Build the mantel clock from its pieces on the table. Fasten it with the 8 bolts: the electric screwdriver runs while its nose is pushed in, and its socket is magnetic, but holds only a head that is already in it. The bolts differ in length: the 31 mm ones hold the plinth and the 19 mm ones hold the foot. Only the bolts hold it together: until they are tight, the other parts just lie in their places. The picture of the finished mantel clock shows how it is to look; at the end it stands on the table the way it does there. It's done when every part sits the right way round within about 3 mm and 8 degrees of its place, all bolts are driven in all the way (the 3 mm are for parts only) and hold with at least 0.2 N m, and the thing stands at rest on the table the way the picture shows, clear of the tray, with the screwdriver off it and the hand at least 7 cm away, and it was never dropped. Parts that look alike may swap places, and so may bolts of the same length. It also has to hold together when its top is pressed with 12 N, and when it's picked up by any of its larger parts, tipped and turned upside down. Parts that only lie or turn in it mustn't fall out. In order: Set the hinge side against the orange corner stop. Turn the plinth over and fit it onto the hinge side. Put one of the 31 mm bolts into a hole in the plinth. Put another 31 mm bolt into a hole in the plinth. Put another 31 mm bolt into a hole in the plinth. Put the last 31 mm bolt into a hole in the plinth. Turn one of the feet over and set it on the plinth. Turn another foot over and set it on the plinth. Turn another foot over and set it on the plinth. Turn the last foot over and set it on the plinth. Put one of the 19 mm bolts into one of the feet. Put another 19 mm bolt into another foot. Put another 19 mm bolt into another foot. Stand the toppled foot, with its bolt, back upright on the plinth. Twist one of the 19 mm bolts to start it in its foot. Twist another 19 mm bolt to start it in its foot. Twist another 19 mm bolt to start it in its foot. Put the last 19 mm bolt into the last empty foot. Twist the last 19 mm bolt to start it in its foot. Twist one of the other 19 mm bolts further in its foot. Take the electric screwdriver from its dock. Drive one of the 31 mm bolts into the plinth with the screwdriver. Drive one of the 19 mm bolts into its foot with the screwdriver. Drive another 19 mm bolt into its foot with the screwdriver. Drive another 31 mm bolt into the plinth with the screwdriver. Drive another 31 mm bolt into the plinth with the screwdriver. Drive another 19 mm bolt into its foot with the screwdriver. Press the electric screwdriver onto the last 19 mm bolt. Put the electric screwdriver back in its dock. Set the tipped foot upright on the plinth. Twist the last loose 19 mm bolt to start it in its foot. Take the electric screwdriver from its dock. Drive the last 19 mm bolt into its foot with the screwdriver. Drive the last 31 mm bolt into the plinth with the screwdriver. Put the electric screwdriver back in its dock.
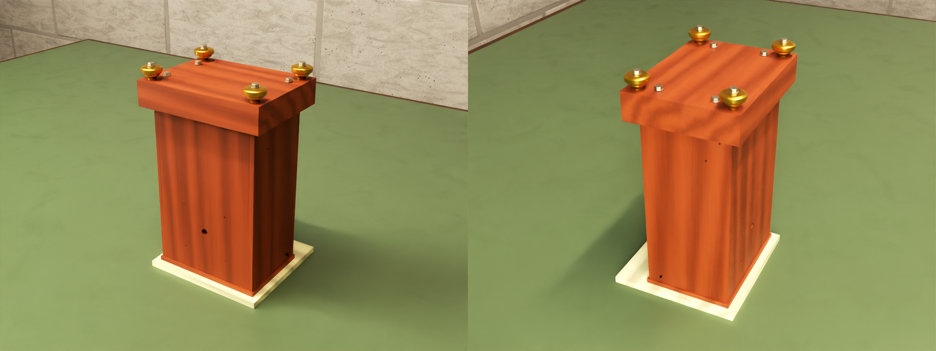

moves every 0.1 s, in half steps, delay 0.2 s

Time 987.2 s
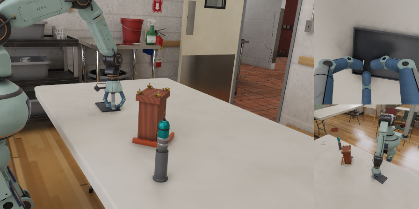C516 R454620621505600495496505600018t500483632i515508633m485508632e418487585

R501502497
hold
hold
hold
hold
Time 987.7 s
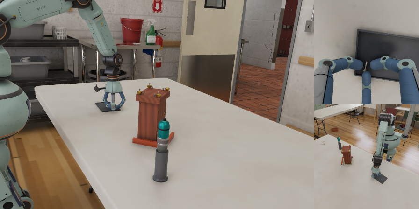C516 R454620619505600495496505600017t500484632i514508632m486508632e418487585

R500504500i500501500
Rm500500501
Rt500499501
Rt500504501i496498500m504498501
R500502500
Rt500505500i496497500m504498500
Rt500505500i496497500m505497500
Rt500505500i496497500
Rt500502500i496498500m502499500
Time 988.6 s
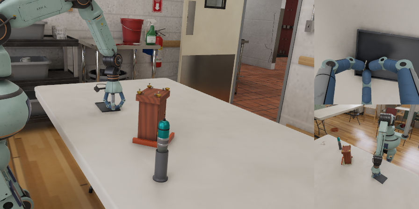C516 R454621619505600495496505600008t500488633i510506632m490506633e418487585

Rt500499499i496498500m499500499
Rt500501499i499500500m501498499
Rt500504498i498499498m504497497
R500500500t500505498i497498497m506496497
